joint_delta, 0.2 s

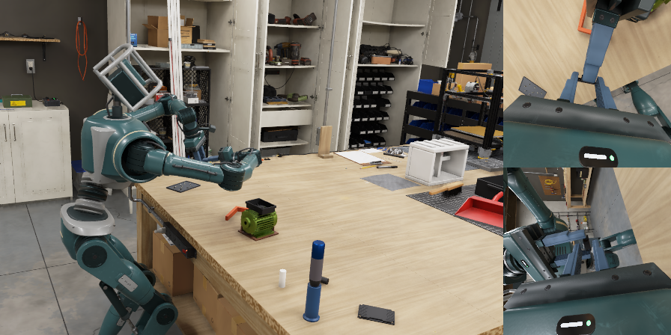R joints 79 32 -84 82 -23 84 -14, 391 -13 231, -67 71 -24, 33 0 -94, 21. L joints 106 17 -87 116 -92 94 55, 376 1 236, 34 0 -94, -67 -70 -24, 32. Torso joints 324. Base. Camera -435 -1807 795, 48 83 -28, 87 -49 6

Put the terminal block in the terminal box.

R497498499510497488501498 L500500500500500500500496 B500500500
